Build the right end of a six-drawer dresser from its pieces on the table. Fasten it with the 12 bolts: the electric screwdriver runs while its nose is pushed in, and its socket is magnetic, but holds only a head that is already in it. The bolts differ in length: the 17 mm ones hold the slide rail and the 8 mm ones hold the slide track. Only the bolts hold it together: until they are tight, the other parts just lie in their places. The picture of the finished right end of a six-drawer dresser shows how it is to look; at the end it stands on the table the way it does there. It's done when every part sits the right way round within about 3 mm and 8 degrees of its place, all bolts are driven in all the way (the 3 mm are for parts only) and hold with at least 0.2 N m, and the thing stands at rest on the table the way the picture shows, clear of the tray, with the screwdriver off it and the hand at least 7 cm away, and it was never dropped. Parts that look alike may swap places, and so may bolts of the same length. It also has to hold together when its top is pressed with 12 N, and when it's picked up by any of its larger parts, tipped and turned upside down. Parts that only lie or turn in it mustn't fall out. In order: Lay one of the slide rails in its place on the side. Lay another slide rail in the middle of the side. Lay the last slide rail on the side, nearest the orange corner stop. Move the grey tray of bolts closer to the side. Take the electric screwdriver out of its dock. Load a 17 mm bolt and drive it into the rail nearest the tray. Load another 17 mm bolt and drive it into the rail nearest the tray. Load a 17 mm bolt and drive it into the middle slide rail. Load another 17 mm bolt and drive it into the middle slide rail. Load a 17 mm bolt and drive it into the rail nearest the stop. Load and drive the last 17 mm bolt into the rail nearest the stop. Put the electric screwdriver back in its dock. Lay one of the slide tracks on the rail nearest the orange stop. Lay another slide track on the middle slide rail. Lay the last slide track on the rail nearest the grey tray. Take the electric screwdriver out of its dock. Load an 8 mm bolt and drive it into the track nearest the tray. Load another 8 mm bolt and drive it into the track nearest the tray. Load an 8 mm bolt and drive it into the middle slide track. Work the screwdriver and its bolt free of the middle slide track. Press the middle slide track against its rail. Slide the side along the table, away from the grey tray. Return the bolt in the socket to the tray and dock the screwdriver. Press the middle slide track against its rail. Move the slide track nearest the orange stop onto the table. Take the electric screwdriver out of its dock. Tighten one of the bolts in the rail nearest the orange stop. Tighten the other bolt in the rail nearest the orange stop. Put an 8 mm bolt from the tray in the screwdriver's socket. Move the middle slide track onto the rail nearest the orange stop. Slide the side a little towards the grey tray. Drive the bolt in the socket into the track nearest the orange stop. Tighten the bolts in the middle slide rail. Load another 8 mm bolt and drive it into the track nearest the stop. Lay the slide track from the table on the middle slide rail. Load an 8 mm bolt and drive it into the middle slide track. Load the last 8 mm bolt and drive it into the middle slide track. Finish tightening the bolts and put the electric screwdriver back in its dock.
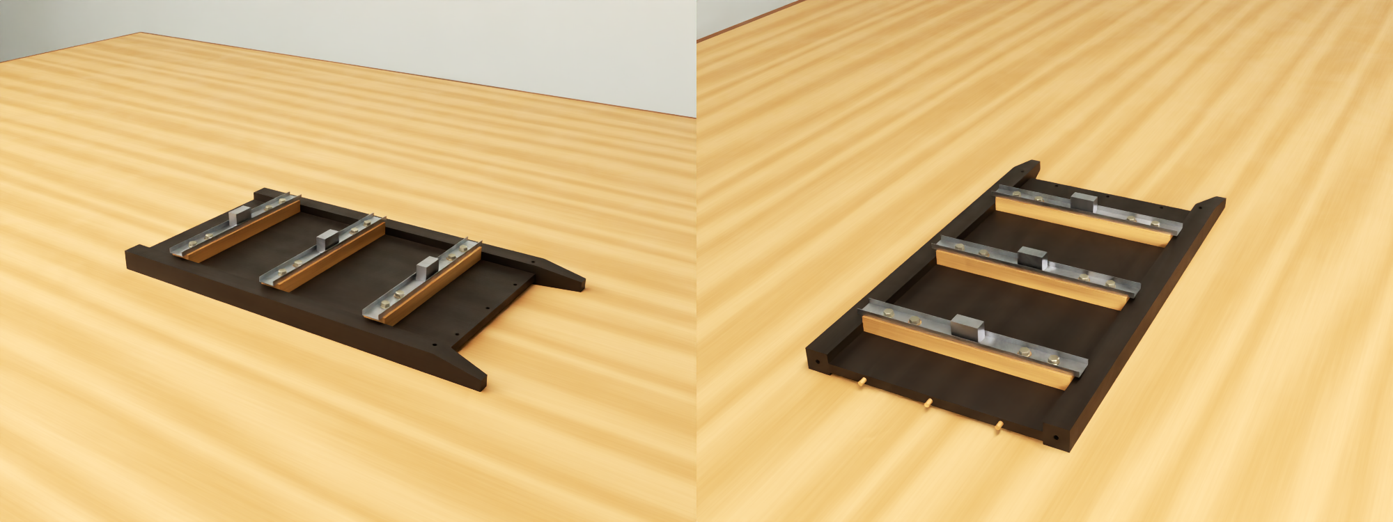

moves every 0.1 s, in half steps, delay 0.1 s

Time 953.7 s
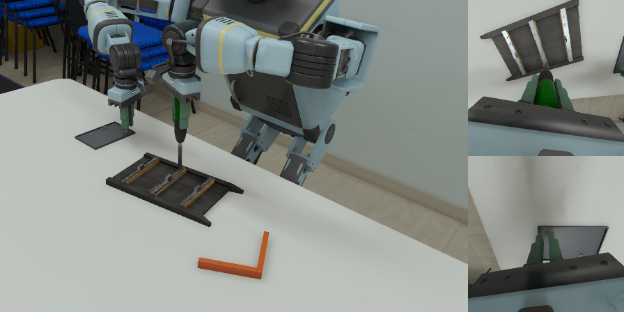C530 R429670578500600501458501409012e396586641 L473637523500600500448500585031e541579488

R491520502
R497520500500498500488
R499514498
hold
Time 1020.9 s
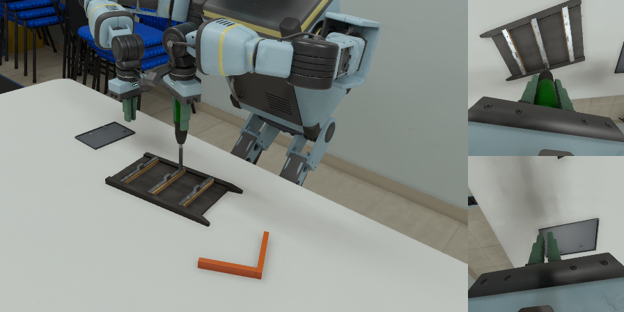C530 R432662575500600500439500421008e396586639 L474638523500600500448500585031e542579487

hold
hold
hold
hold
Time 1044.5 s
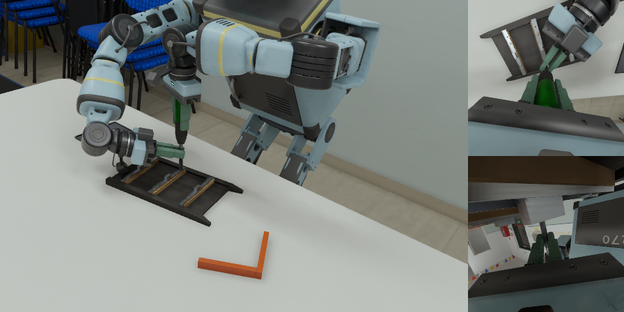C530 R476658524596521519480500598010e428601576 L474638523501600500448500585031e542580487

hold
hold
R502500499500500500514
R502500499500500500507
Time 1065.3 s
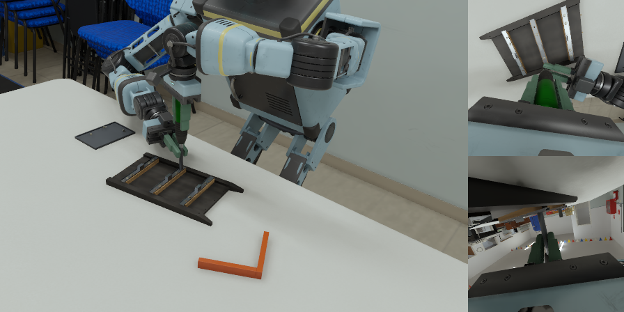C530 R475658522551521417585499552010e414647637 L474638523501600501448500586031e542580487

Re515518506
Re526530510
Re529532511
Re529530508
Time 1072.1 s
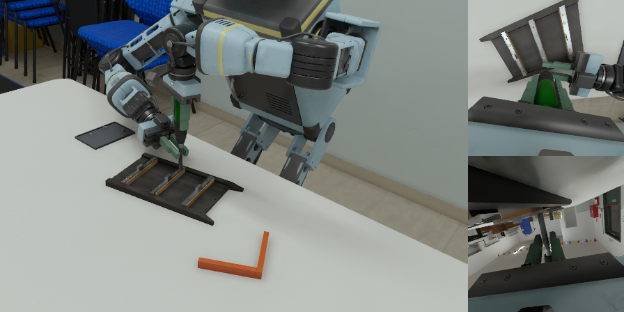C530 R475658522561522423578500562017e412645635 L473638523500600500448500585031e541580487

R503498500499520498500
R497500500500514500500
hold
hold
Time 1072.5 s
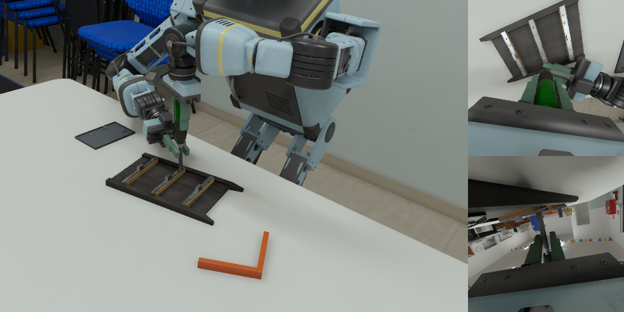C530 R475657522551521417585500552017e417651638 L473638523500600501448500585031e541580487

R500502500500500500483
hold
hold
hold
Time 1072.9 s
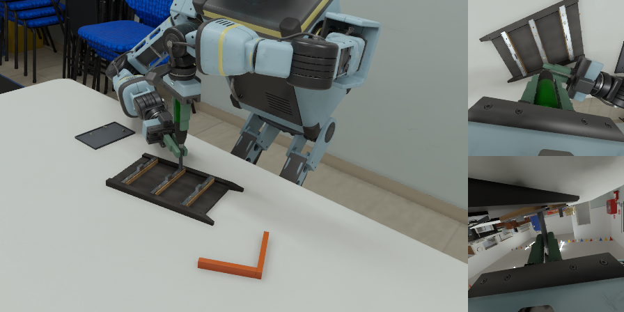C530 R475657522551521417585499552009e417651639 L473638523500600500448500586031e541580487

hold
hold
R503500500498498504500
R507500502498490504500
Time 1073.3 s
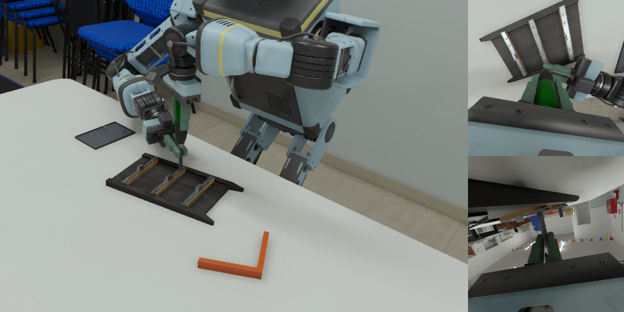C530 R475657522551521417585498552009e417651639 L473638523500600500448500586031e542580487

R504500502500486503500
R504502502500482503500
R501500502500482503500
R500502500501480504500
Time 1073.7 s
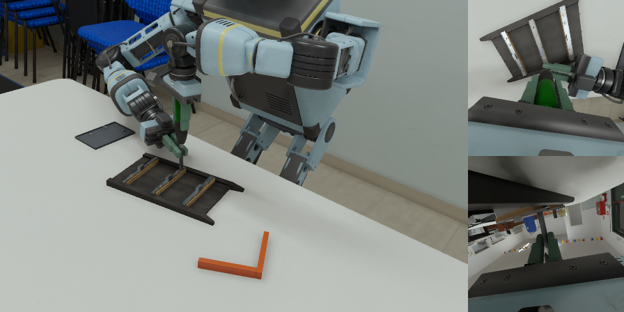C530 R475657522559521422580499560010e410642635 L474638523501600501448500586031e542580487

R501500502500472503500
R504500502498464501500
R504498502498462501500
R504500502497464502500
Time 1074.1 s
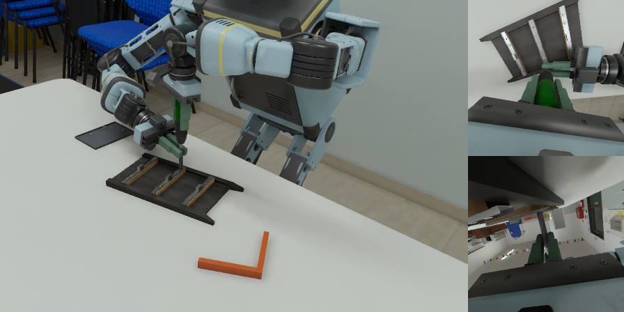C530 R476657522575521437564498576009e412644632 L474638523501600500448500585031e541580487

R503500500497464502500
R504500502497464502500
R504500502498464501500
R504500502498462501500
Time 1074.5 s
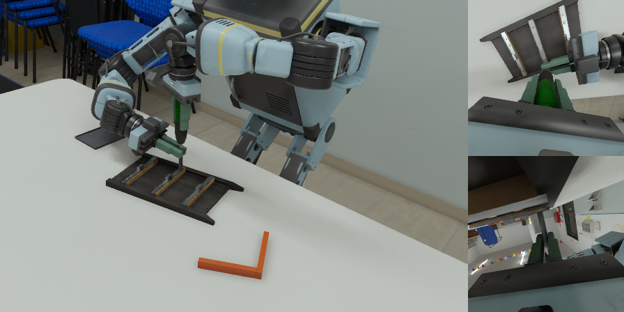C530 R476657523589520459542499591010e415645623 L473638523501600500448500585031e541579487

R504500502498462501500
R504500502497464502500
R504500502497464502500
R502500503498464504500
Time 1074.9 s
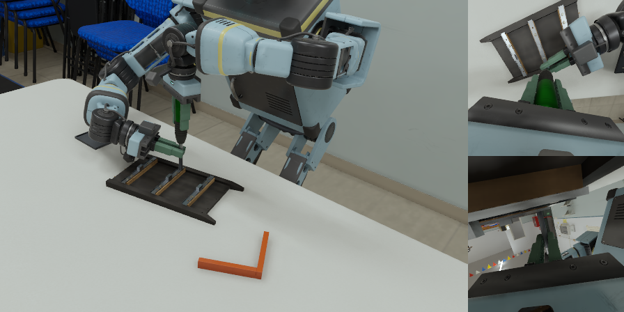C530 R476657523597519485516499599009e418643610 L473638523500600500448500586031e541579487

R501500502500464503500
R501500502498464501500e524466430
R501500502498464501500
R501500502497472502500
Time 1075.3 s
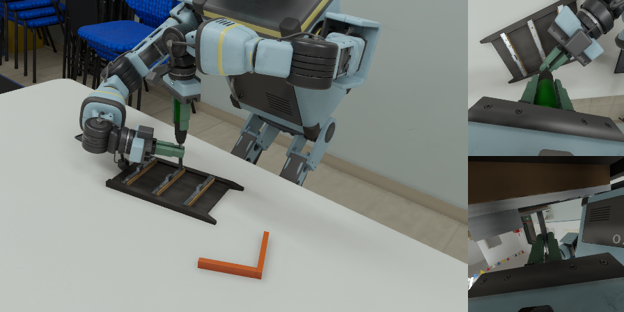C530 R476657524597519511489499599009e423638596 L473638523500600500448500585031e541579487

hold
R503500500
hold
hold
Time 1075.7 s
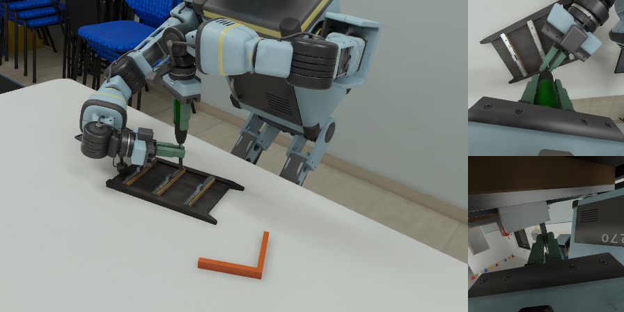C530 R476657524596520520480500598009e427634589 L473638523501600500448500586031e541579487

hold
hold
hold
hold
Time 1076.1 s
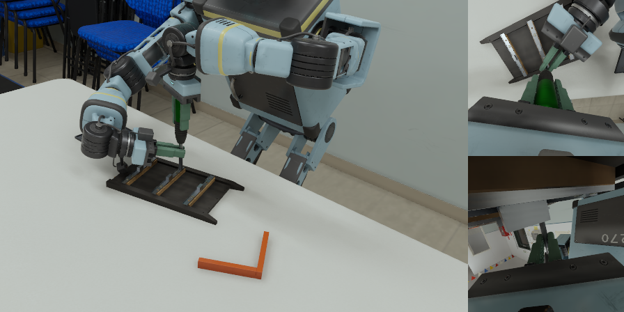C530 R476657524596520520480500598009e427634589 L473638523501600500448500586031e541579487

hold
hold
hold
hold
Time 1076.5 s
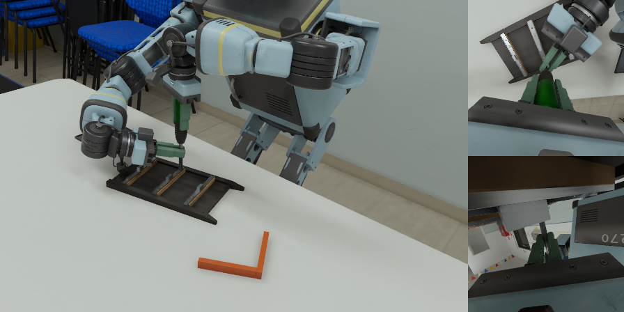C530 R476657524596520520479500598009e427634589 L473638523501600500448500586031e541579487

hold
hold
hold
hold
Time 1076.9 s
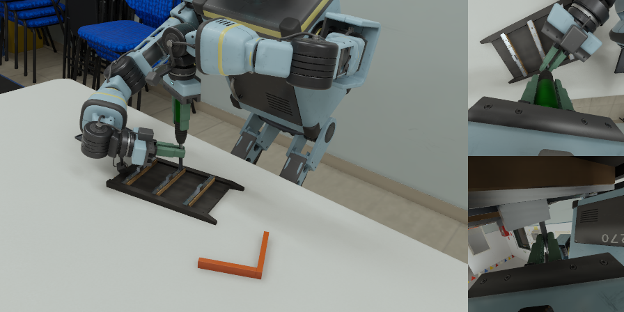C530 R476657524596520520480500598009e427634589 L473638523501600500448500586031e541579487

hold
hold
hold
hold
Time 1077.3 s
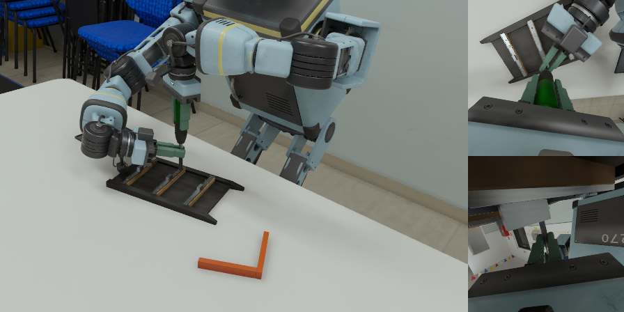C530 R476657524596520520479500598009e427634589 L473638523501600500448500586031e541579487

hold
hold
hold
hold
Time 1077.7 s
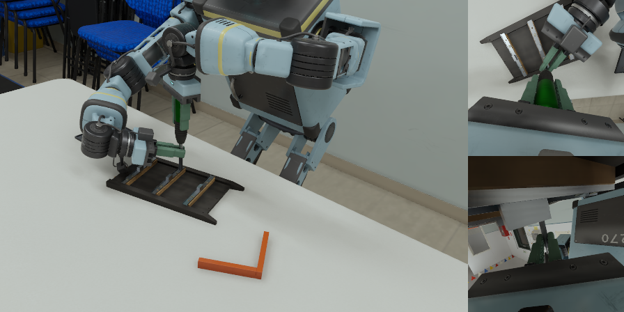C530 R476657524596520520479500598009e427634589 L473638523501600500448500586031e541579487

hold
hold
hold
hold
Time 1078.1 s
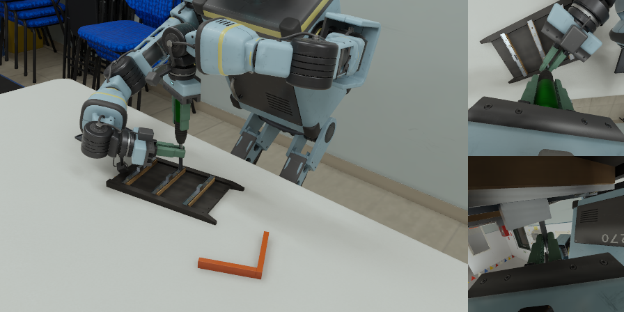C530 R476657524596520520480500598009e427634589 L473638523501600500448500586031e541579487

hold
hold
hold
hold
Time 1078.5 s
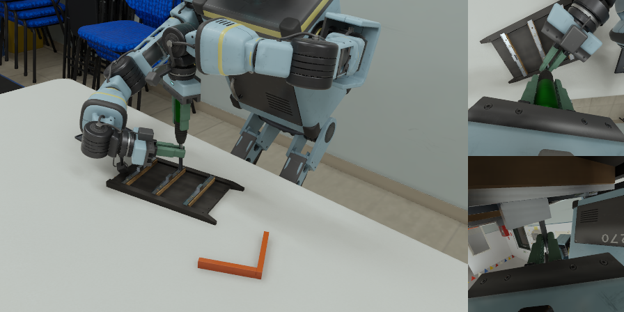C530 R476657524596520520480500598009e427634589 L473638523501600500448500586031e541580487

hold
hold
hold
hold
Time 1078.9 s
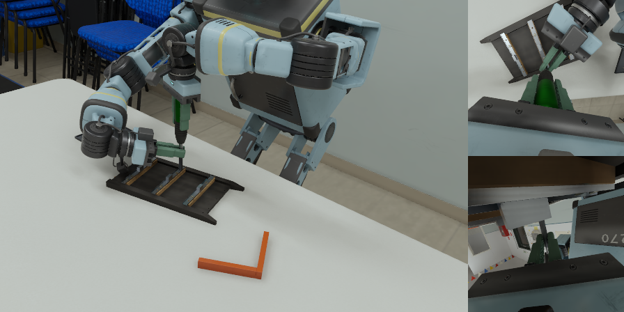C530 R476657524596520520480500598009e427634589 L473638523501600500448500586031e541579487

hold
hold
hold
hold
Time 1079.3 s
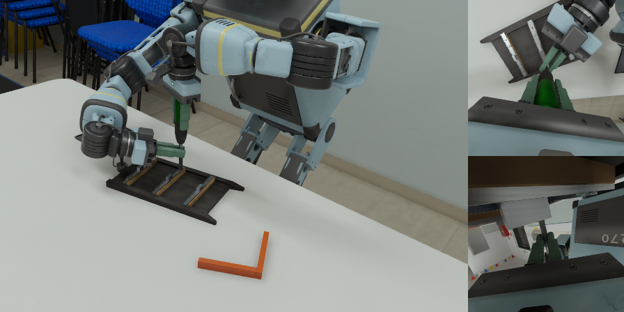C530 R476657524596520520480500598009e427634589 L473638523501600500448500586031e541579487

hold
hold
hold
hold
